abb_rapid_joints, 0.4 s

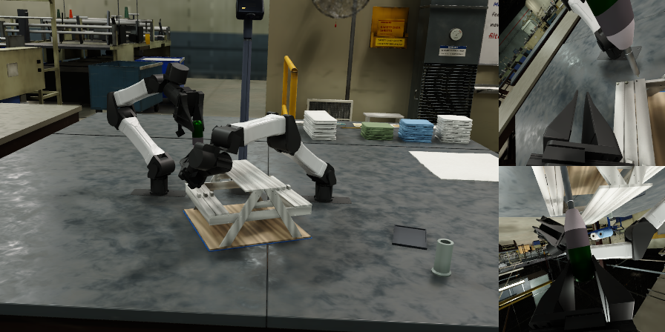R joints 56 -54 123 42 104 6, 216 -138 277, 71 61 -35, -65 76 1, 35. L joints 42 56 38 66 22 58, 317 -163 191, -53 -77 -35, -34 57 -75, 14. Camera 1751 82 589, -96 -3 -27, -4 100 3
T_ROB_R: MoveAbsJ [55.6,-54.2,123.0,42.1,104.0,5.6], vmax, fine, tool0;
T_ROB_R: g_MoveTo 35.3;
T_ROB_L: MoveAbsJ [42.0,55.8,38.2,66.1,22.1,58.3], vmax, fine, tool0;
T_ROB_L: g_MoveTo 14.3;

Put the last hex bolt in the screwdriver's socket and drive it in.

T_ROB_R: MoveAbsJ [54.3,-54.2,123.0,42.1,104.0,5.6], vmax, fine, tool0;
T_ROB_R: g_MoveTo 25.3;
